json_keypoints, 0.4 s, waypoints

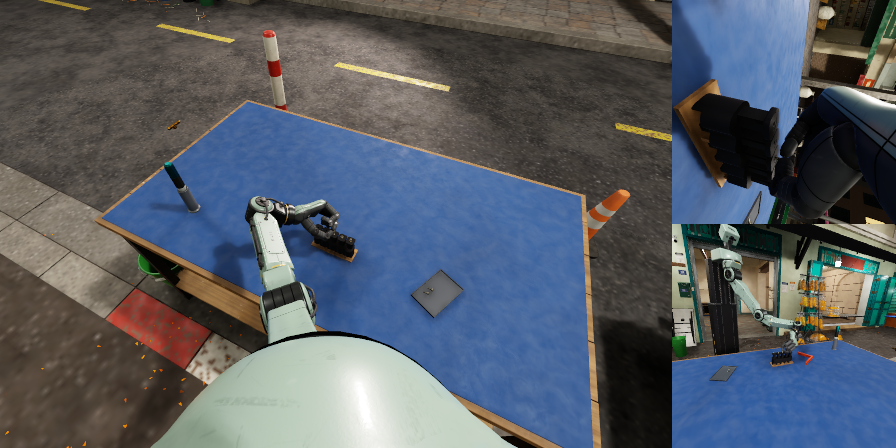R 661 -59 96, -45 -71 -54, 85 -53 0, 0, tips 22 45 128, 25 67 131, 8 53 87, -13 49 77. Base. Camera 104 -7 871, 61 -6 -79, -10 -100 0
{"arm": {"points": [714.7, 26.0, 161.2, 652.3, -53.8, 96.1, 669.2, -64.5, 96.1], "thumb": [22.2, 44.8, 128.4], "index": [24.6, 67.2, 130.6], "middle": [8.1, 52.6, 86.9], "ring": [-13.2, 49.1, 76.9]}, "base": [0.0, 0.0, 0.000]}

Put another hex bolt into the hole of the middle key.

{"arm": {"points": [714.7, 26.0, 159.0, 652.3, -53.8, 94.0, 669.2, -64.5, 93.9], "thumb": [22.2, 45.5, 128.2], "index": [24.4, 66.9, 129.9], "middle": [8.1, 52.7, 87.1], "ring": [-13.2, 49.1, 77.0]}}
